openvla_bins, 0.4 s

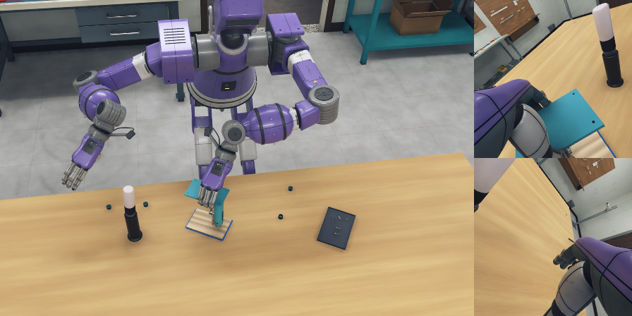R -479 47 1566, -43 54 72, -33 65 -68, 96, tips 15 -12 123, 21 105 125, 4 106 125, -13 106 122. L -89 117 1569, -13 68 72, 38 -64 67, 48, tips 15 -14 123, 21 -80 125, 4 -73 124, -13 -76 121. Base. Camera 1362, 3 -69 -72

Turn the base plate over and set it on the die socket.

128 128 128 128 128 128 255 128 128 128 128 128 128 128 128 128 128 128 128 127 133 134 128 128 128 85 128 128 128 128 128 128 128 128 128 128 128 128 128 128 128
